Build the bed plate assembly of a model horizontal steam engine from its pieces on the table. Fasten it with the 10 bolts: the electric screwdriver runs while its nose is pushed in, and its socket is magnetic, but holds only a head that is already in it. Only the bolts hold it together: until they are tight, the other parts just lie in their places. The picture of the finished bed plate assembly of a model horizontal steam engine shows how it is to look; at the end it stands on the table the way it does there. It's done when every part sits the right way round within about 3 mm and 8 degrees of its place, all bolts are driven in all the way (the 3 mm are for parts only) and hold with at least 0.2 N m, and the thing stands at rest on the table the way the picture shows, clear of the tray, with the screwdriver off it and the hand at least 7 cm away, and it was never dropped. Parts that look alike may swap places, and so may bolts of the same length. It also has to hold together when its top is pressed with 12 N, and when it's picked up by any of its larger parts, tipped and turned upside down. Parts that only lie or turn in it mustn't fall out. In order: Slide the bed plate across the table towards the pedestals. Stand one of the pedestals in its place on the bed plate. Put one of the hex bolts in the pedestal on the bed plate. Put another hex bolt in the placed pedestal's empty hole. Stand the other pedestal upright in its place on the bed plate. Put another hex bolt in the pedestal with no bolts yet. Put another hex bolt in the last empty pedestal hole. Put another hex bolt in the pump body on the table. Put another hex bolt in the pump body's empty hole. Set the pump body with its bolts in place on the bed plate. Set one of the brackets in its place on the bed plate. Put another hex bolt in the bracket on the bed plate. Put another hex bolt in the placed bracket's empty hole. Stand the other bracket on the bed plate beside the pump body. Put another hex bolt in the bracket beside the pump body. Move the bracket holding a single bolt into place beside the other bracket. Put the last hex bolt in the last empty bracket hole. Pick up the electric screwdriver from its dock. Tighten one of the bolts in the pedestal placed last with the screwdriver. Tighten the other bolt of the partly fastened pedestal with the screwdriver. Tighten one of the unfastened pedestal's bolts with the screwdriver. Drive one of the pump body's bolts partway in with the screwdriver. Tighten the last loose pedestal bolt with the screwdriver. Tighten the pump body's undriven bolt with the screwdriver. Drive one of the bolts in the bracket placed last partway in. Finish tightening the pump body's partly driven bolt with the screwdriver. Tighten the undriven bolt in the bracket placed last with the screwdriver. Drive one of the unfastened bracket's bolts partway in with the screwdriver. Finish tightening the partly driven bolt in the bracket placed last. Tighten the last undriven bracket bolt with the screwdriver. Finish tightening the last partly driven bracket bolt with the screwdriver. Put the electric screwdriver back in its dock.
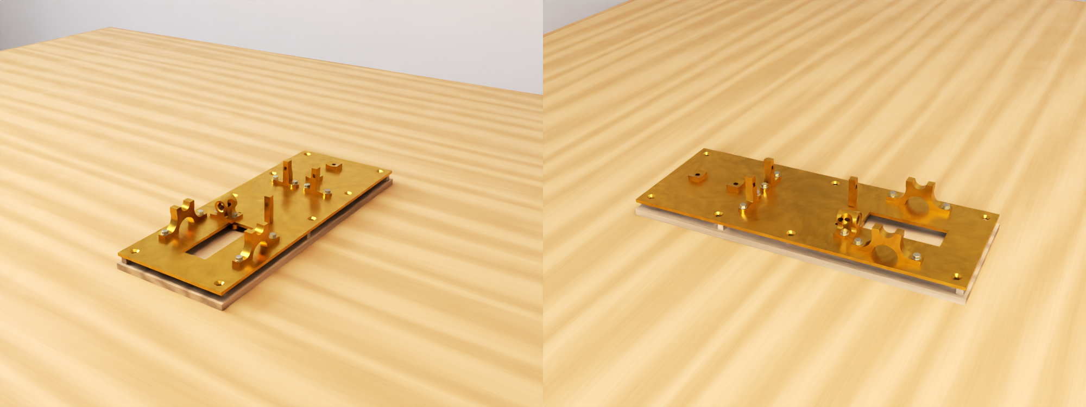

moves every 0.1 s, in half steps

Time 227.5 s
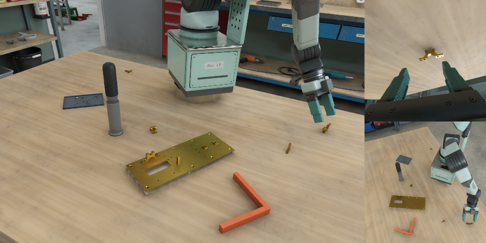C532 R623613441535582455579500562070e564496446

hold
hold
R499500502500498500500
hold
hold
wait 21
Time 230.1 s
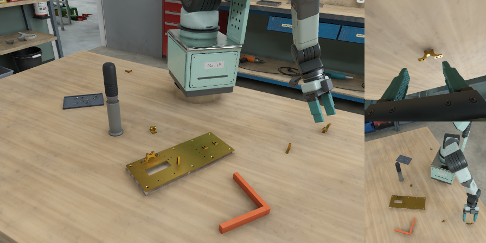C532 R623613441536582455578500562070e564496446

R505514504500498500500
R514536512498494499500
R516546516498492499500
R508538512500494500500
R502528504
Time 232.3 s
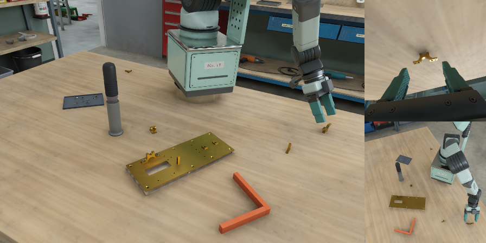C532 R625614443538582457576500565070e566497446

hold
hold
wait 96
Re486514483
Re469530466
Re462542458
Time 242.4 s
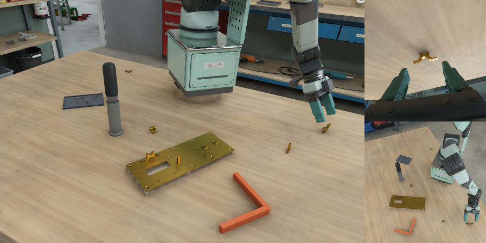C532 R625614443538582456576500565070e563500443

Re462544461
Re473534473
hold
hold
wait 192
R500502500
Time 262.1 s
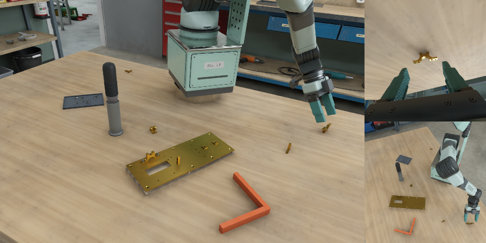C532 R626614443538582456576500565070e558506437

R502504501
R502510501
R500514500
R500518500
R502520501
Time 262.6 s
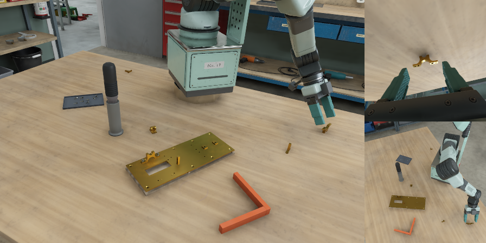C532 R626617443538582456576500565070e558509437

R502522501
R500522500
R500522500
R500518500
R500514500
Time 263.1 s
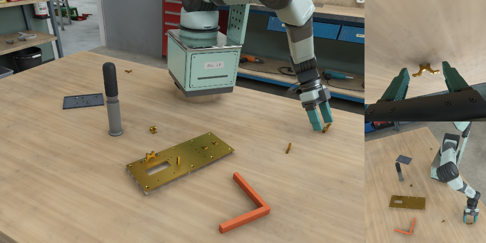C532 R626623443538582456576500565070e560514437

R500510500
hold
R500502500
hold
hold
hold
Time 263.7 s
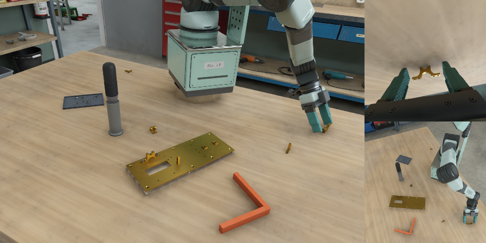C532 R626624443538582456576500565070e560515437

Re545452540
hold
hold
R497502500502500501500
R502500501
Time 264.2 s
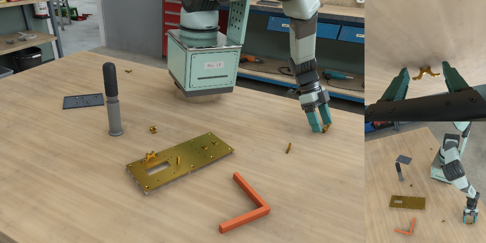C532 R626624444538582457576500565070e566509442

hold
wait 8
R500500500500500500460
R500500500500500500460
R500500500500500500460
R500500500500500500460
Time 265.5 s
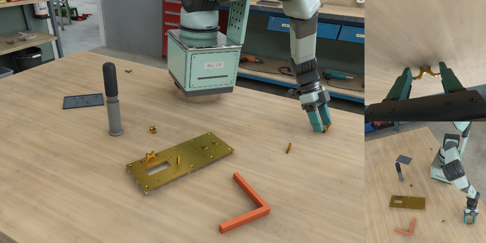C532 R626624443538582457576500565058e566509442

R500500500500500500490
R500500500500500500490
R500500500500500500490
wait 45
R499494502
R499488502
R500480500
R500474500
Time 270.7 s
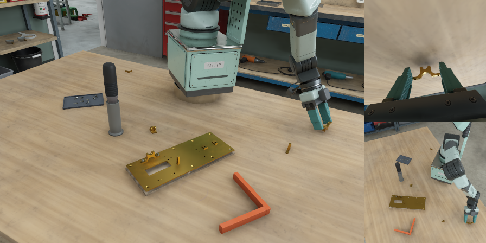C532 R626622444538582457576500566058e566507442

R494466495
R488458490
R479452485
R471448481
R462444474e450444500
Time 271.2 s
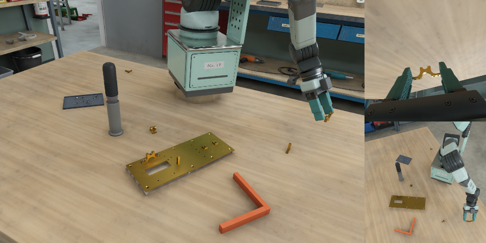C532 R622610441538582457576500566058e559495443

R456444468
R454448464
R456452466
R458456470
R459458474
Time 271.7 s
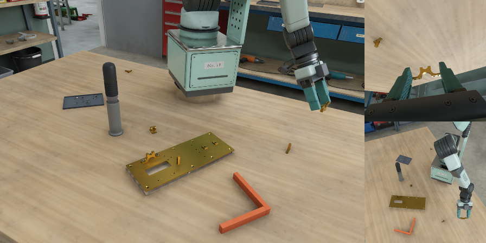C532 R611598433538582457575500566058e545480445

R464464475
R472472477
R481480482
R486484488
hold
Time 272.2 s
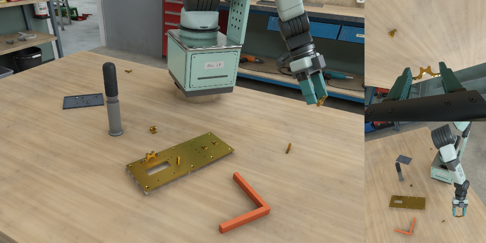C532 R603589427538582457576500566058e537472449

hold
hold
R500500500
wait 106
R498500499
hold
R491500495504504498500
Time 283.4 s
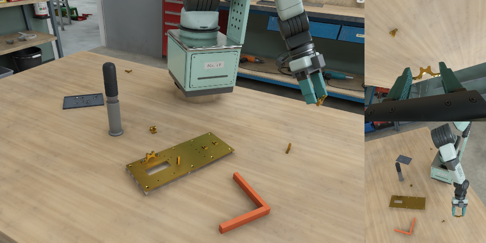C532 R602589427538582457575500566058e537472449

R483498489509506495500
R475498479516510490500
R465498471522516487500
R456500466527522483500e426508483
R448502462531526479500
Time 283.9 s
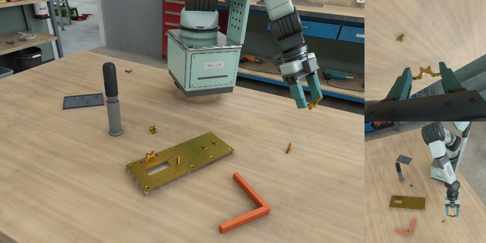C532 R593589419541585467583479551058e524472447

R440502460532530477500
R435500459532532477500
R432500459530536476500
R431500464529536477500
R430500465528538479500
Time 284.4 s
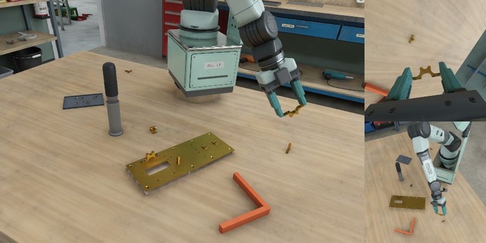C532 R576589409551583477586451514058e502476444

R428500468527538481500
R426498470527538483500
R428498474528536485500
R428502477530534486500
R427506481530534489500
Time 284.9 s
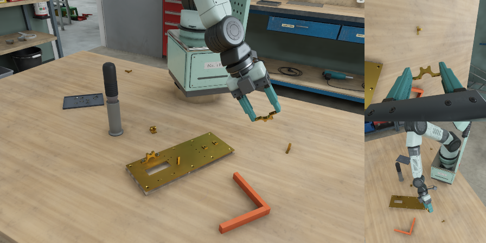C532 R558589402555581480577441475058e492475448

R429510485533532491500
R426518485536530491500
R427524488538526492500
R423526493539522494500
R423526493544516495500
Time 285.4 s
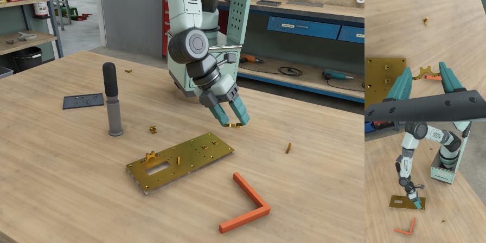C532 R538594399558581493561452438058e495477445

R424528491545512493500
R425532493548508493500e497572453
R426536498552502491500
R431538502550494490500
R432538506547490490500
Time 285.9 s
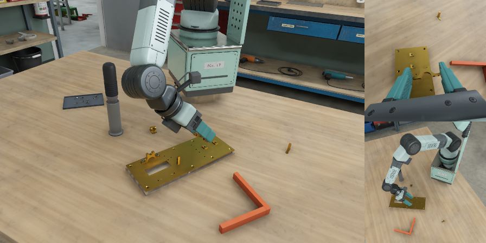C532 R515604398563571530557484419058e493498434

R445534506540488489500
R457532508535488490500
R471530507525488492500
R482530503515492494500
R492530501507496498500
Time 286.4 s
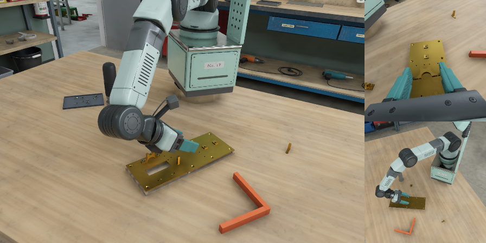C532 R506612399563557552564500423058e489525429

R497530500
R501526498
R501524498
R498520499
R499518502
